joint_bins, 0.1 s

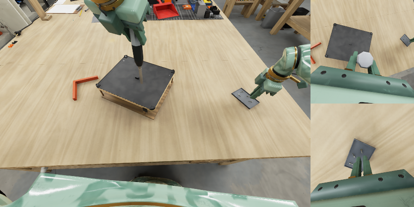R joints 72 53 -62 70 -141 106 87, 565 -435 811, 0 0 -100, -96 29 0, 7. L joints 119 36 -81 118 119 -106 97, 493 87 1100, 47 -17 -87, -34 -94 0, 28. Torso joints 254. Base. Camera 172 6 1275, 54 5 -84, 9 -100 0

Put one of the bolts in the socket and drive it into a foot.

124 127 129 125 128 124 132 20 128 128 128 128 128 128 128 0 128 128 128 128
